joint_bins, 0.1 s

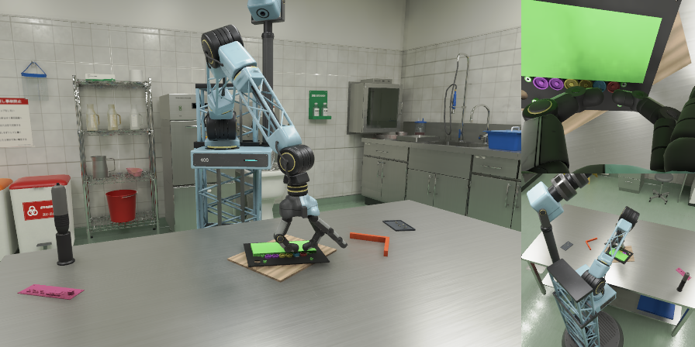R joints -10 53 27 100 -31 34 -52, 647 354 32, -2 7 -100, -27 96 7, 10, tips 0 -18 158, 30 124 157, 0 16 160, -30 124 157. Torso joints 504. Base. Camera 1651 323 444, -98 -9 -17, -9 100 0

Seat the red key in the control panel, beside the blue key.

126 128 127 128 127 129 129 6 128 128 128 128 125 131 128 128 128 128 127 129 128 128 128 128
